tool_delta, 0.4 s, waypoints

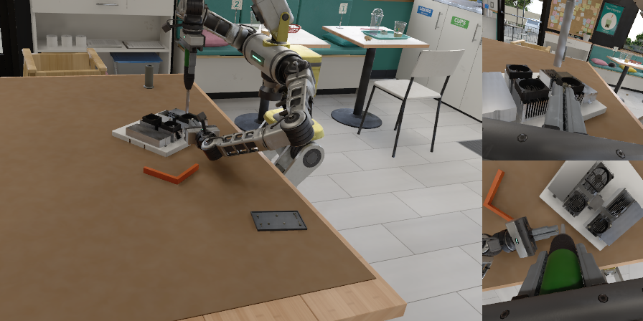R -122 516 1720, -1 100 0, -39 0 92, 37. L -96 710 1699, -39 0 92, 92 0 39, 3. Base. Camera 818, 5 44 90, 99 -11 0

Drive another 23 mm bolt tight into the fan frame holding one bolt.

R492480498501499500463 L500500500500500500503 B500500500
